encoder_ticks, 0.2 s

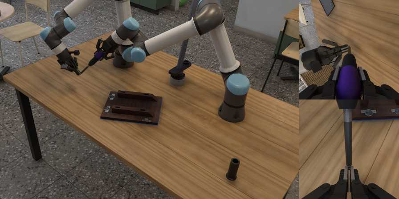R joints -29 8 117 94 73 26, 464 -409 873, -29 50 -82, 87 50 0, 2. L joints 54 27 94 163 87 70, 390 -287 997, 35 -57 -74, -12 75 -64, 31. Camera 1465 943 1866, -63 -50 -59, -64 77 4
1719,2139,3374,3112,2876,2348,2,2664,2350,3112,3897,3038,2843,31

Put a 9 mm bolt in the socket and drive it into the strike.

1719,2139,3373,3108,2874,2348,0,2662,2351,3114,3903,3034,2828,21
